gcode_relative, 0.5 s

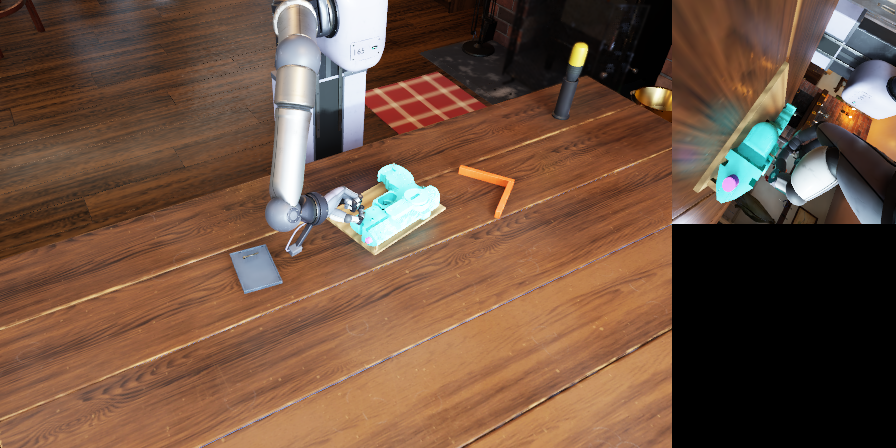R 485 -221 59, 52 77 -38, -83 56 0, 0, tips 15 34 90, 16 45 91, 6 38 53, -8 37 47. Base. Camera 1269 -761 884, -64 38 -67, 50 86 1

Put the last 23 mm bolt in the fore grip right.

G91 G1 X-1.4 Y-0.8 Z-2.5 A3.0 B-2.1 C0.0 S0.0
